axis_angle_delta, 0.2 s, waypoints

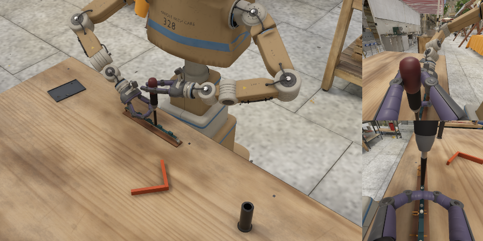R 378 17 56, 12 86 -50, 99 -14 0, 0, tips 0 -6 129, 0 4 130. L 366 33 224, 14 -98 -11, -99 -14 1, 9, tips 0 -11 149, 0 -36 157. Base. Camera 1352 844 1178, -61 -42 -67, -56 83 -1

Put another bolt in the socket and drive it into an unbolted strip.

right position: 0.0 0.0 0.0; thumb: 0.0 0.1 -0.1; index: 0.0 -0.3 -0.2
left position: 0.0 0.0 -0.1; rotation: 0.22 0.95 0.23 0.1; gripper: 0.0; thumb: 1.2 -4.6 -4.0; index: -1.2 5.8 -1.4
